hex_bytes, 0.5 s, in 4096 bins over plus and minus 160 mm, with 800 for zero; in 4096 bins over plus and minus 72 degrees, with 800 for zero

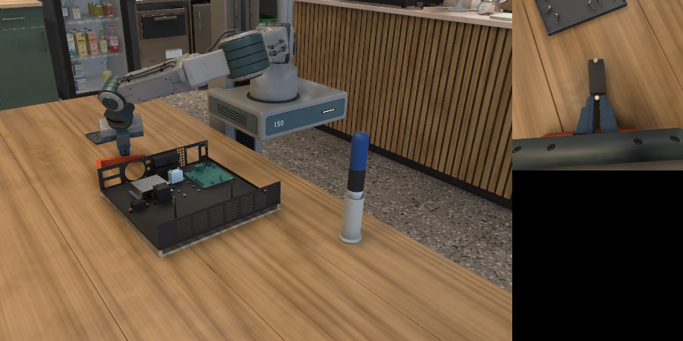R -376 520 1215, -14 88 46, 94 -3 34, 6. Base. Camera 1304, 0 43 90, 100 0 0

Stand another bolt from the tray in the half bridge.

8207F77EB800800800FFF800800800
